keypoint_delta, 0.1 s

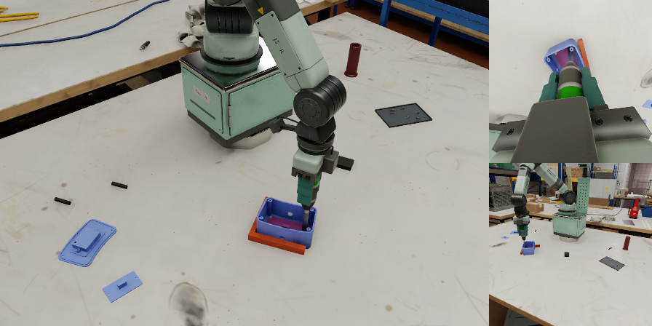R 132 656 678, 0 100 0, -46 0 -89, 35. Camera 816, 0 65 76, 100 0 0

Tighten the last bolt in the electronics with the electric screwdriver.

R499500500484500469516500531
